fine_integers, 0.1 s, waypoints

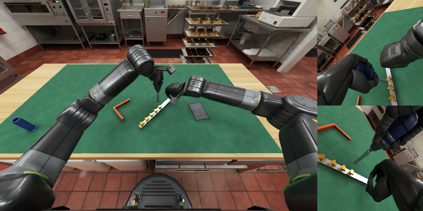R 549 -74 136, 19 -1 -98, 76 64 14, 0, tips 18 43 107, 19 51 108, 7 45 65, -10 42 58, -22 41 53. L 544 5 232, 3 -2 -100, -94 34 -3, 21, tips 22 -29 124, 24 -66 125, 5 -64 125, -10 -44 56, -21 -42 51. Base. Head 0 46. Camera 105 -1 592, 65 0 -76, 0 -100 0
54882,-7404,13587,12649,26787,1018,0,1805,4277,10721,1940,5126,10820,659,4460,6527,-978,4221,5820,-2152,4087,5294,54411,470,23229,-17998,25631,-521,2107,2171,-2914,12401,2364,-6599,12540,524,-6441,12483,-991,-4357,5559,-2127,-4163,5113,0,0,0,0,7968

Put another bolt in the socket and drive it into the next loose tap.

55559,-6809,12939,15421,30394,5008,0,1904,5227,10071,2139,4276,10269,660,4357,6690,-977,4120,5937,-2139,4087,5349,52255,1550,18221,-19010,24981,-539,637,2114,-6094,11015,2147,-5144,12109,474,-4730,11635,-995,-4361,5549,-2115,-4160,5114,-1,47,2,58,8061
